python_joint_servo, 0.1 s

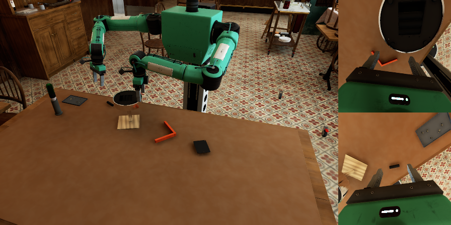R joints 72 79 -84 118 -105 77 -123, 489 -432 188, 14 -4 -99, -28 -96 0, 72. L joints 77 9 -81 93 77 -97 14, 532 -72 222, 1 0 -100, -93 -37 -1, 86. Torso joints 678. Base. Camera 1379 573 864, -71 -39 -59, -48 88 0
right.servo_j([1.265, 1.377, -1.460, 2.063, -1.836, 1.348, -2.146])
right.gripper.move(0.072)
left.servo_j([1.337, 0.155, -1.412, 1.622, 1.339, -1.699, 0.246])
left.gripper.move(0.086)
torso.move(0.678)
base.move(0.000, 0.000, 0.000)

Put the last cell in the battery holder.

right.servo_j([1.170, 1.418, -1.514, 2.160, -2.029, 1.201, -2.040])
left.servo_j([1.332, 0.280, -1.427, 1.717, 1.351, -1.676, 0.050])
